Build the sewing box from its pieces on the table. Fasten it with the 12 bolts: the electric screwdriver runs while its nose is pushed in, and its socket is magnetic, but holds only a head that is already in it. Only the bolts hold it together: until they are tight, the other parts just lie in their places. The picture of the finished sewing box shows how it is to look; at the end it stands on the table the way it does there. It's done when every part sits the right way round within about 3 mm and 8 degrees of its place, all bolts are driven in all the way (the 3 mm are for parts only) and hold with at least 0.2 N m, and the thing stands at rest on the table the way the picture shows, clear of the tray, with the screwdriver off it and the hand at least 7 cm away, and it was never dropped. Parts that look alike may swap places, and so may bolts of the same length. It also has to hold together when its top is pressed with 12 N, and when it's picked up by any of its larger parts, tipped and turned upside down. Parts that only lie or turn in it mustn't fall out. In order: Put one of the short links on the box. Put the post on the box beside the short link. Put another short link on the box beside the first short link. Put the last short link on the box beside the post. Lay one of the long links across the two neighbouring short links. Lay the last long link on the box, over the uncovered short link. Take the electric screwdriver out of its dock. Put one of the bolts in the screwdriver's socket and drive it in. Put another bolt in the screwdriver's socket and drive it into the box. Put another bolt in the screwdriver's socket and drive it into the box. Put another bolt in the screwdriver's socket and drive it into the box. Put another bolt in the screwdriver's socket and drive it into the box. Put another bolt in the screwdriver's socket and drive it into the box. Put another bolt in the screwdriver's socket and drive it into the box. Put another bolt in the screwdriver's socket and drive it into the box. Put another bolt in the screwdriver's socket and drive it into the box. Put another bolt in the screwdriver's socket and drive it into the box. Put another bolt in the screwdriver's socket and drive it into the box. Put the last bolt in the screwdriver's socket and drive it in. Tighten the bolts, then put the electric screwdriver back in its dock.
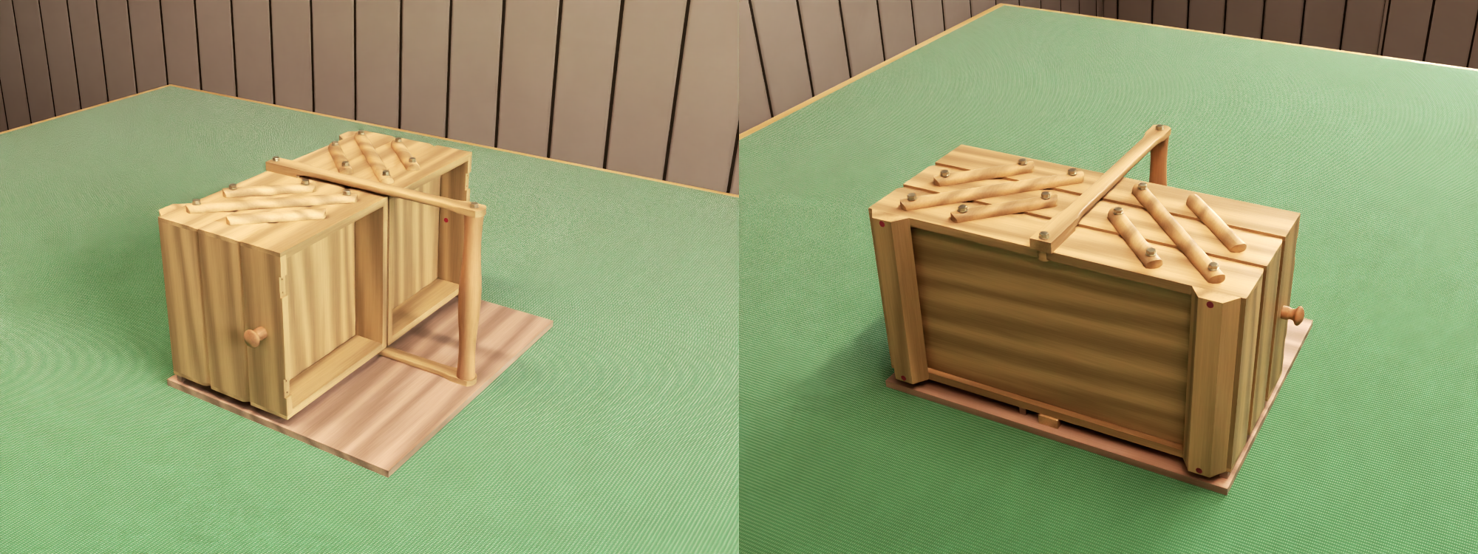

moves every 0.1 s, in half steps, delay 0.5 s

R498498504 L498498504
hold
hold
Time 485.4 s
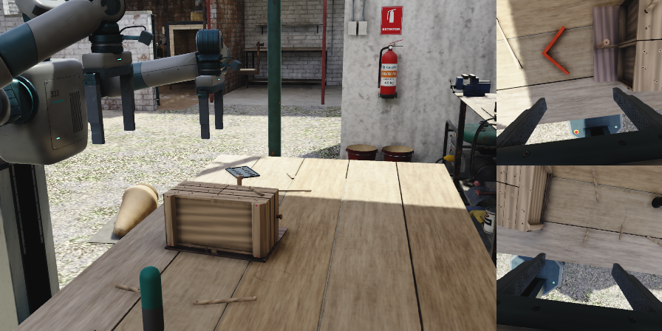C514 R426545525500600500474500403128e359515488 L473566633500600501474501403128e469519715

L499498502
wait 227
B505495500
B514484500
B524471501
B531464501
B532463501
B527468500
B517479500
hold
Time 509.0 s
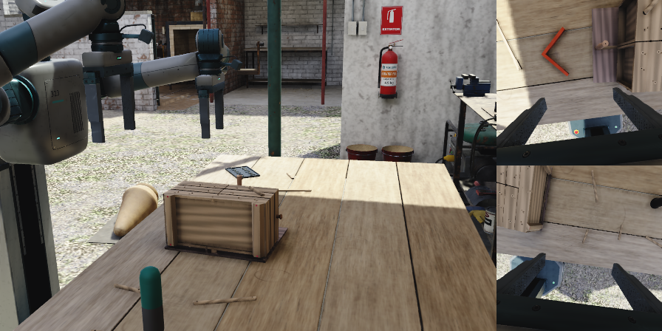C514 R429544520500600499474499403128e363515481 L476566628500600500474500403128e473519708

hold
hold
hold
hold
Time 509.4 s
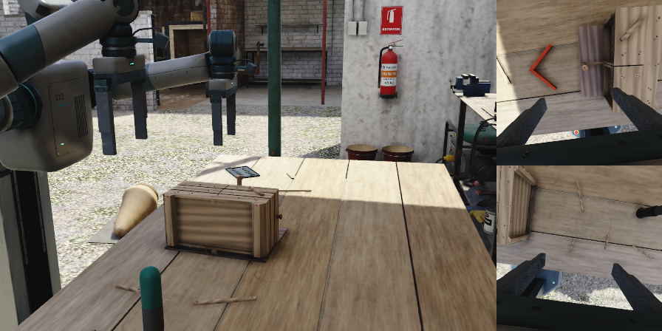C514 R438546501500600501474501403128e370515466 L485567609500600502474502403128e480519693

hold
hold
hold
hold
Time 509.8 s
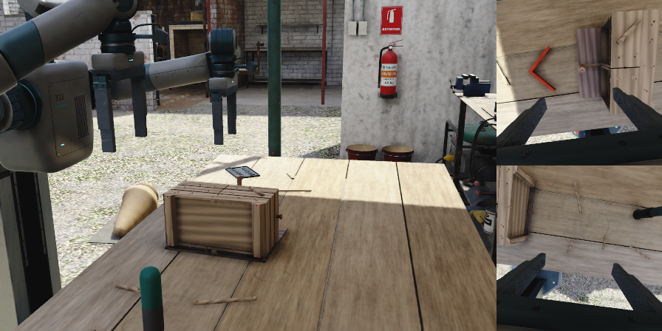C514 R436544504500600500474500403128e370515466 L483566612500600500475500403128e480519694

hold
hold
hold
hold
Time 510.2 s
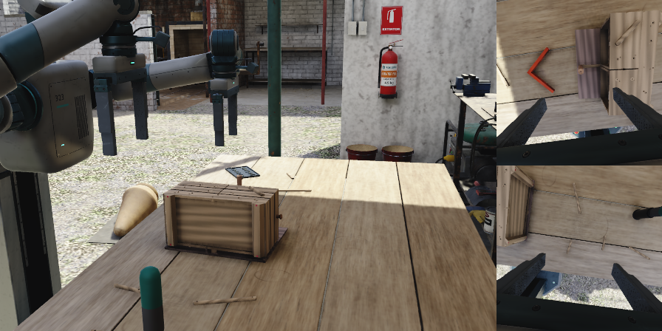C514 R437545502500600500474500403128e370515466 L484567611500600501474501403128e480519693

hold
hold
hold
R498504504500500500460
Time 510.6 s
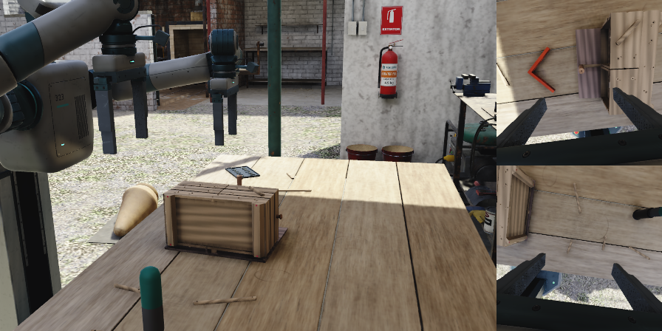C514 R437545503500600500474500403128e370515466 L484567611500600501474501403128e480519693

R497526507500502500460e490498497
R494554513500504500460e478496496
R489588519500506500500e469506491
R486614524500508500500
R485630526501508498500
R484638528500508500460
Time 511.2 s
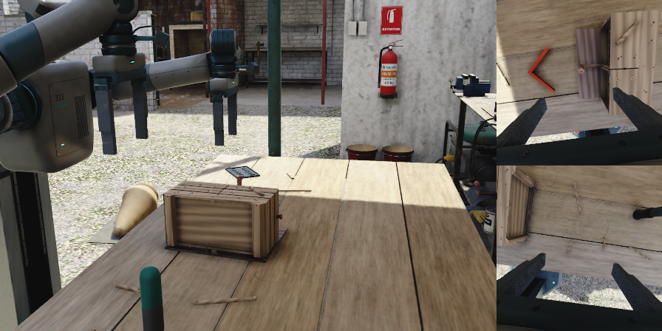C514 R437547503500600500474500403128e370515466 L484566611500600501474501403128e480519693

R482640527500508500460e485550490
R482640527500508500466
R482640527501508498500
R482640527501508498500
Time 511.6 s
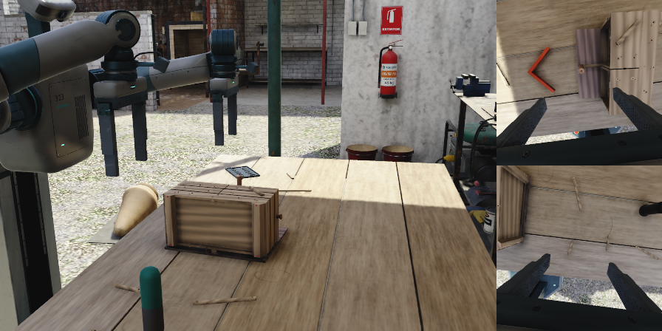C514 R435562506500600500470500404088e365518464 L484566611500600501474501403128e480519693

R482638527501508498500
R483638525501508498500
R484636523500508500500
R487630523500508500500
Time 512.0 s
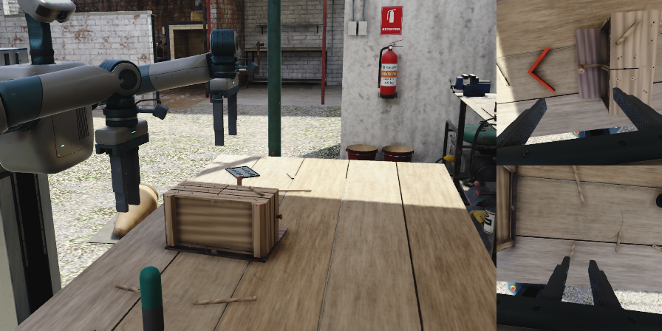C514 R433585510500600499466499406037e363526463 L484567611500600501474501403128e480519693

R489610517
R495586511501504498500
R496552505
hold
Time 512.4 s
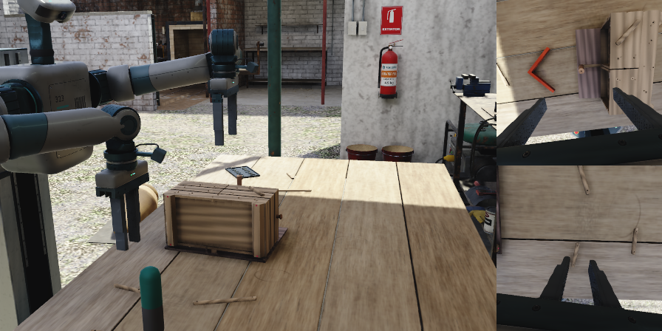C514 R430611514500600500461500408037e363535462 L484566611500600501474501403128e480519693

hold
R499498502
hold
hold
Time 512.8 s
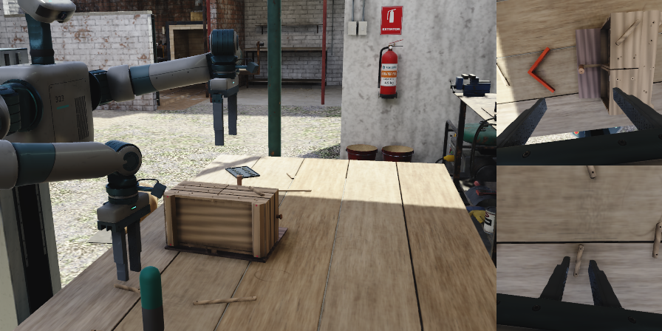C514 R429625516500600500459500409037e365541463 L484567611500600501474501403128e480519693

hold
hold
hold
hold
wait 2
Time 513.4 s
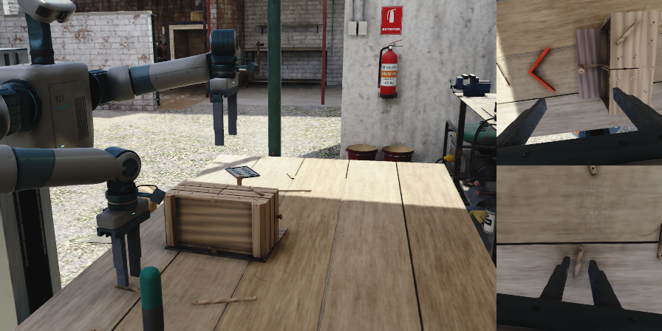C514 R429625515500600500459500409037e364542463 L484566611500600501474501403128e480519693

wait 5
R498500504500500500497
R493510505500502500496
R488520510500504500497
R487528509
R490530506498502499497
R494522504
R496512503500500500497
R498502504500500500500e506496501
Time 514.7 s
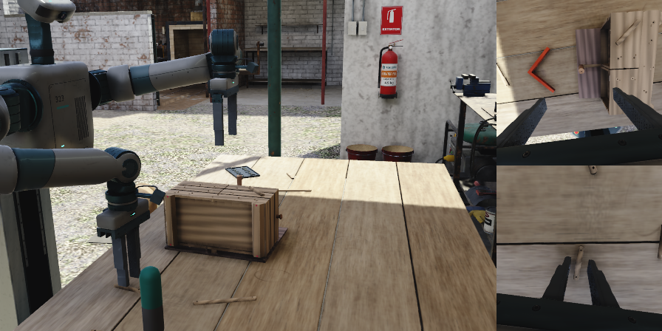C514 R428627516500600500458500409030e364542463 L484566611500600501474501403128e480519693

R499498502500500500497
hold
hold
hold
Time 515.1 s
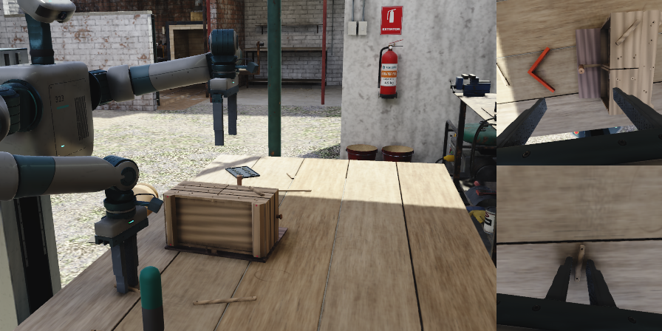C514 R428631517500600500458500409024e365544463 L484566611500600501474501403128e480519693

hold
hold
R496498503500500500503
hold
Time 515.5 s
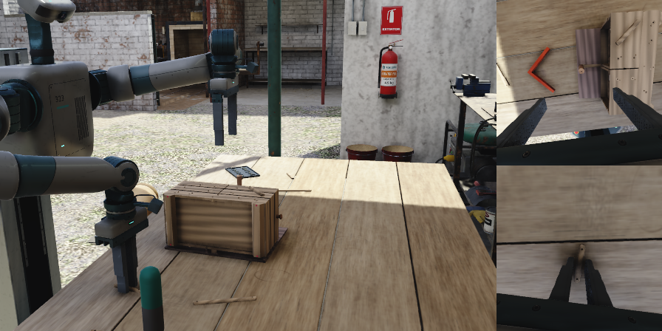C514 R428631517500600500458500409021e365543463 L484567611500600501474501403128e480519693

R499498502500500500497
R499498502
hold
hold
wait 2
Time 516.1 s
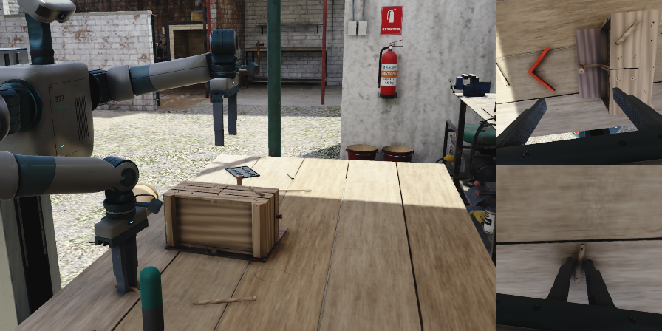C514 R428631517500600500457500409021e365543463 L484566611500600501474501403128e480519693

R499498502500500500503
hold
R499498502500500500497
hold
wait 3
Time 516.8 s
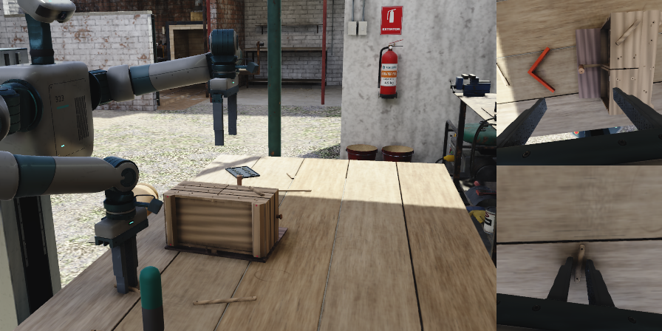C514 R428631517500600500458500409024e365543463 L484566611500600501474501403128e480519693

hold
R499498502498500499503
hold
R499498502500500500497
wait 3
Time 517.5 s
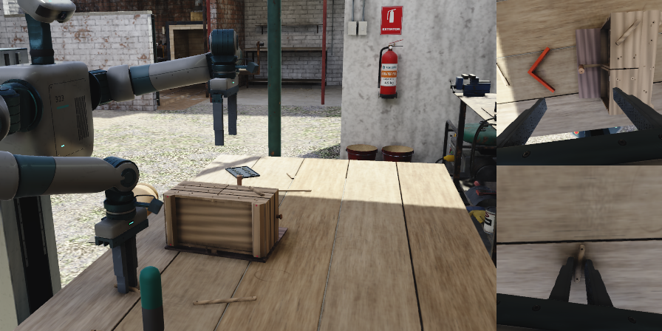C514 R428631517500600500458500409025e365543463 L484566611500600501474501403128e480519693

hold
hold
hold
R499496502498500499503
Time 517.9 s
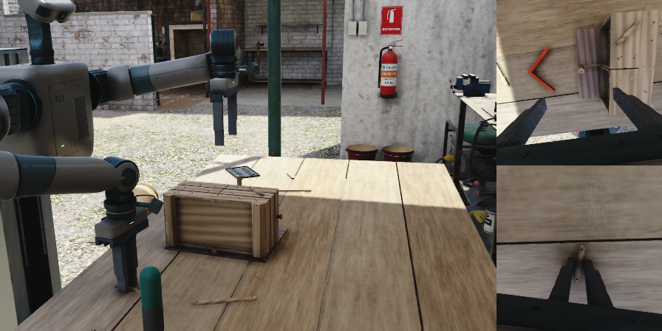C514 R428631517500600500458500409022e365543463 L484566611500600501474501403128e480519693

hold
R498498504500500500497
hold
hold
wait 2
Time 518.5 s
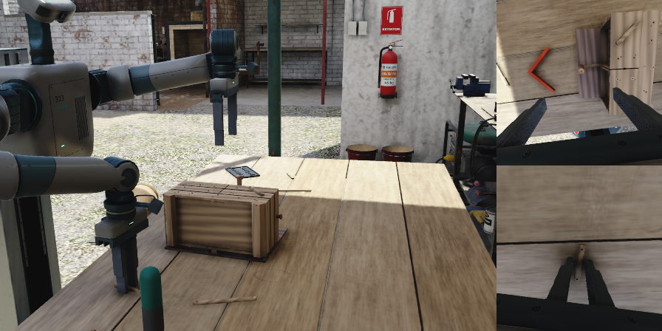C514 R428631516500600500457500410025e365543463 L484566611500600501474501403128e480519693

hold
R497496501498500499503
hold
R499496502500500500497
R499498502500500500500
hold
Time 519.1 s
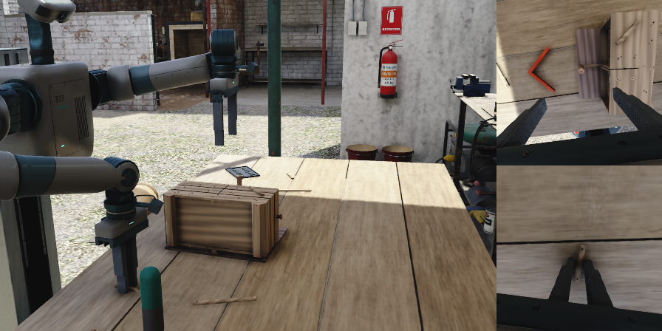C514 R428631517500600500457500409022e365543463 L484566611500600501474501403128e480519693

hold
hold
hold
R499498502500500500503
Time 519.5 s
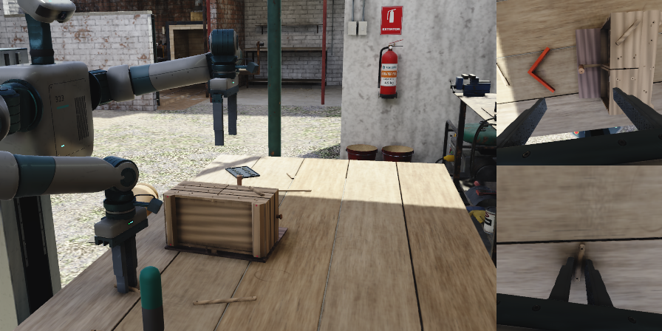C514 R428631517500600500457500410022e365543463 L484566611500600501474501403128e480519693

hold
R499498502500500500497
hold
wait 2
R499500502500500500497
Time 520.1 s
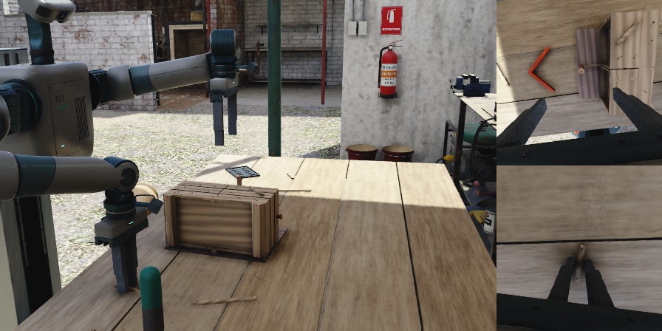C514 R428631517500600500457500410025e365543463 L484566611500600501474501403128e480519693

hold
R499500502500500500497
hold
R499500502498500499497
hold
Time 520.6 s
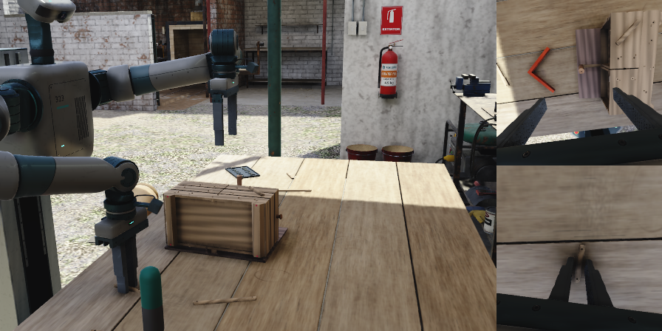C514 R428631517500600500457500410019e365543463 L484566611500600501474501403128e480519693

R499500502500500500497
hold
R499498502 L497498505
R498478504 L497500525e496480527
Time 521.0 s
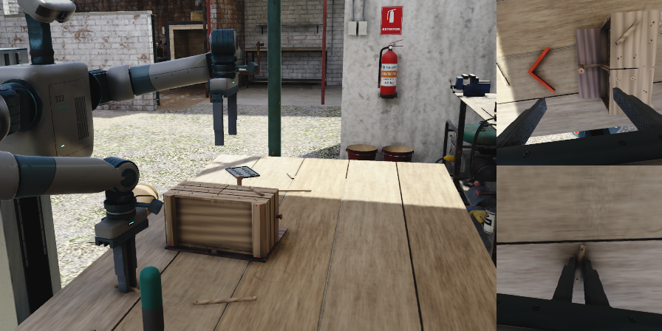C514 R428631517500600500457500410013e365543463 L484566611500600501474501403128e480519693

R500454504 L493500552e491474556
R506420512498496499500 L489502588
R510398520498492499500 L482504616
R523386536500484500500 L482506633
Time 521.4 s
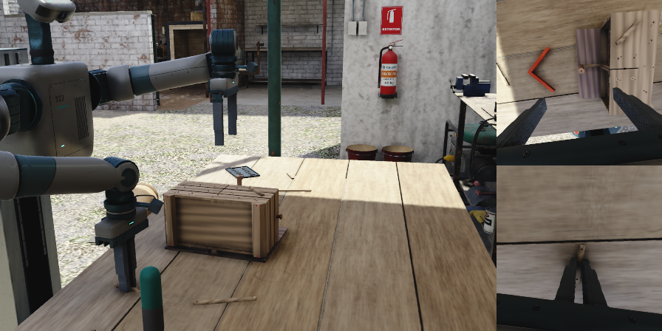C514 R428631517500600500457500410011e365543463 L484567611500600501474501403128e480519693

R533386551500478500500 L481506640
R545398568500470500500 L480506642e456514632
R552410581499464502500 L481506640
R561426590499460502500 L481504640
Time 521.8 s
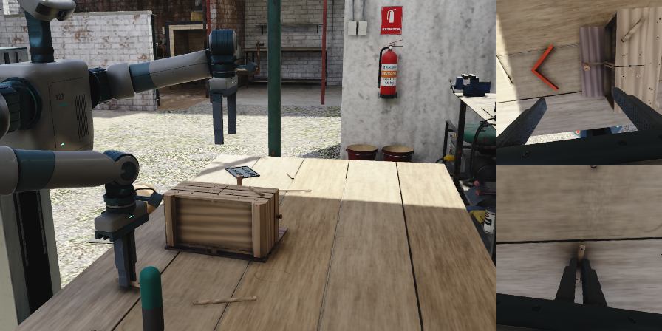C514 R428624517500600500458500409011e365539463 L483567619500600501474501403128e478516705

R565436596499456502500e624464551 L482504638
R569442600500456500500 L482506638
R566444601500454500500 L482508633
R567446599500454500500 L484506615
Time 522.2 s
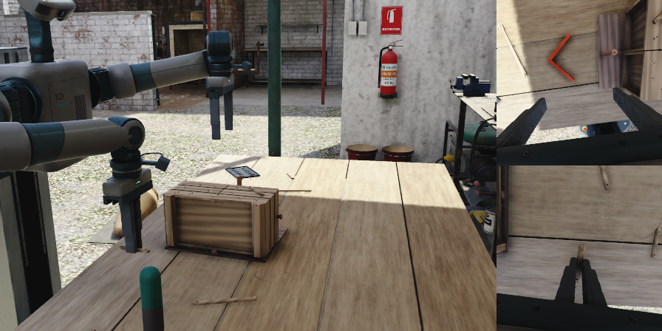C514 R434606525501600500470500405011e376533466 L480568641500600500474500403128e471519726

R567444599500454500500 L487504591
R570444598501454498500e601464580 L490500557
R569446596501456498500 Le481502522
R567462595501456498500 L496498509500502500500
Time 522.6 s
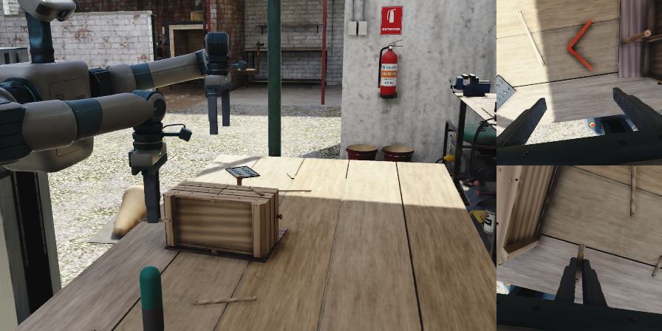C514 R446595542500600499497499400011e396528474 L477569666500600500474500403128e460522747

R562486588500460500500
R546516567500470500500
R527538540501482498500
R510536516
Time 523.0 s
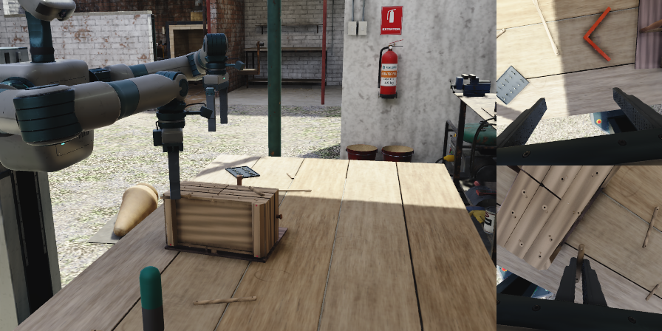C514 R457586559500600499522499403011e413522487 L476570678500600500474500403128e453524756

hold
hold
hold
hold
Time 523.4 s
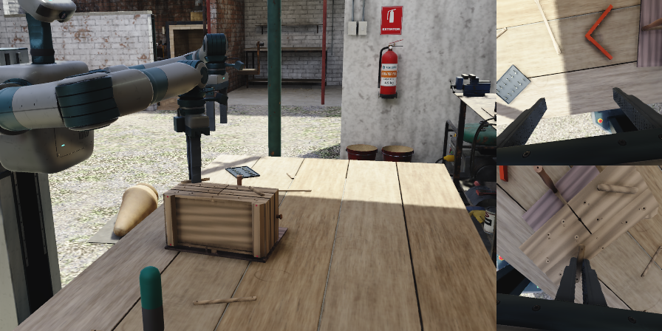C514 R466585570499600499539499408011e424522498 L476570678500600500474500404128e452524757

hold
hold
hold
hold
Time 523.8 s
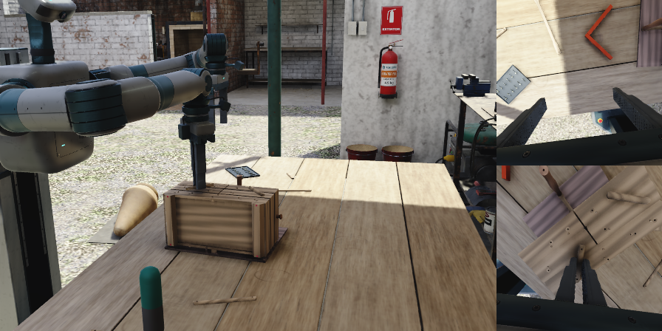C514 R466589571500600499541499409011e424524498 L476570678500600500473500404128e452524757

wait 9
R498506499
R497518501501498503500
R497522501
hold
R497506501500500500500
hold
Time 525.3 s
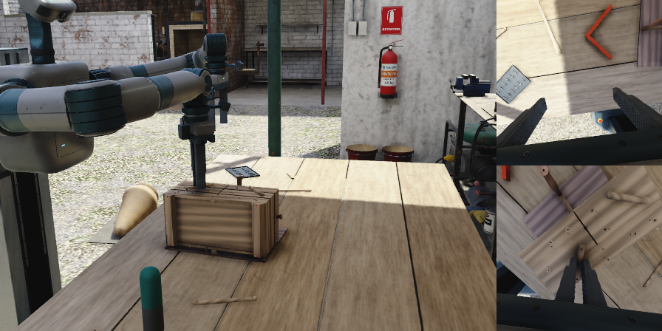C514 R467590571501600499541499409011e424524498 L476570678500600500474500404128e452524757

hold
hold
hold
hold
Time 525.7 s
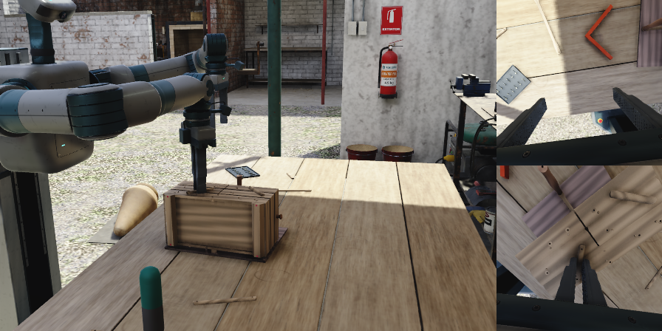C514 R467592572499600500542500409011e424526498 L476570678500600500474500404128e452524757

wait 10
R498500499500500500505
hold
hold
hold
R498494499
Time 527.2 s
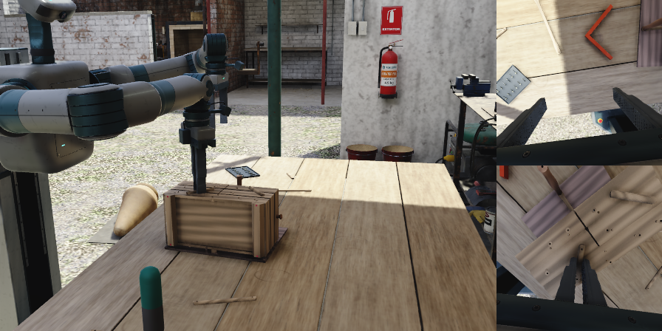C514 R467592572500600500542500409012e424526498 L476570678500600500474500404128e452524757

R498490499
R498480499
R496472498
R496462498501500498520
R498452499
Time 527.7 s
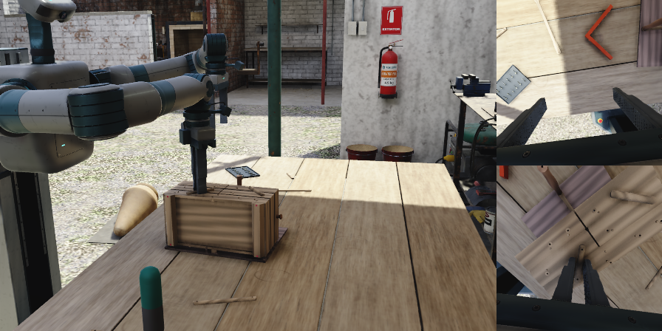C514 R467592572500600499542500409016e425526498 L476570678500600500474500404128e452524757

R498456499
R497470501e500478504
R498486499
R498494499
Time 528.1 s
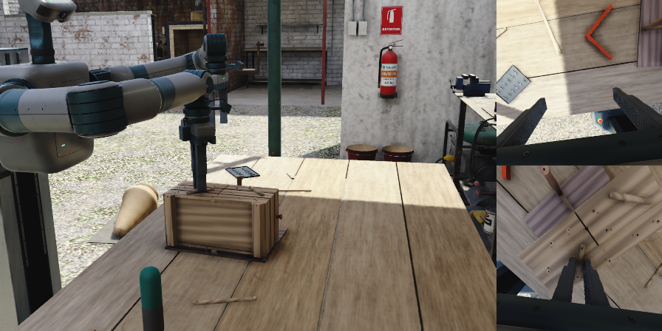C514 R466588572500600500542500409036e424524498 L476570678500600500474500404128e452524757

hold
hold
hold
hold
